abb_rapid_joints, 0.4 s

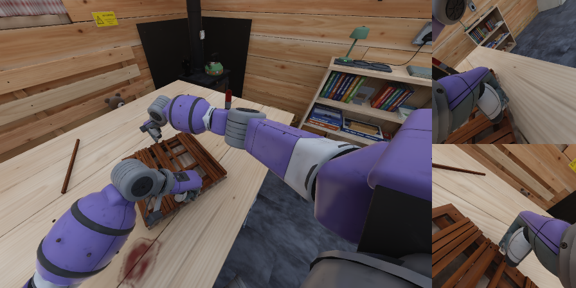R joints 96 21 -68 55 52 -52 21, 713 -118 45, 0 0 -100, 97 24 0, 0, tips 21 44 80, 18 47 124, 6 43 75, -10 40 66. L joints 70 14 -60 108 57 -77 -19, 377 -112 45, 0 1 -100, 2 100 1, 0, tips 21 -44 80, 18 -48 125, 6 -44 74, -10 -40 66. Torso joints 379. Base. Head -37 45. Camera 167 -49 500, 56 -42 -71, -60 -80 0
T_ROB_R: MoveAbsJ [96.0,21.1,-68.3,55.0,52.1,-51.7,21.3], vmax, fine, tool0;
T_ROB_R: g_MoveTo 0.0;
T_ROB_R: Set_thumb [20.9,44.3,80.5];
T_ROB_R: Set_index [17.6,46.6,124.1];
T_ROB_R: Set_middle [6.0,43.5,74.6];
T_ROB_R: Set_ring [-9.7,40.2,66.2];
T_ROB_L: MoveAbsJ [69.7,14.1,-60.2,107.7,56.6,-77.0,-19.4], vmax, fine, tool0;
T_ROB_L: g_MoveTo 0.0;
T_ROB_L: Set_thumb [21.1,-43.9,80.3];
T_ROB_L: Set_index [17.5,-47.9,124.6];
T_ROB_L: Set_middle [6.2,-43.6,74.3];
T_ROB_L: Set_ring [-10.2,-40.4,65.9];
Set_torso [379.0];
Set_base [0.0,0.0,0.0];
Set_head [-36.9,45.2];

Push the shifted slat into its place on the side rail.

T_ROB_R: MoveAbsJ [95.8,21.1,-68.5,56.1,51.2,-52.1,22.6], vmax, fine, tool0;
T_ROB_R: Set_thumb [21.0,44.2,80.7];
T_ROB_R: Set_index [17.3,47.9,125.2];
T_ROB_L: MoveAbsJ [69.9,14.1,-60.0,107.4,56.8,-77.0,-19.7], vmax, fine, tool0;
T_ROB_L: Set_thumb [21.1,-43.9,80.0];
T_ROB_L: Set_index [17.5,-48.0,124.8];
T_ROB_L: Set_middle [6.2,-43.5,73.8];
T_ROB_L: Set_ring [-10.2,-40.5,65.7];
Set_base [0.0,0.2,0.0];
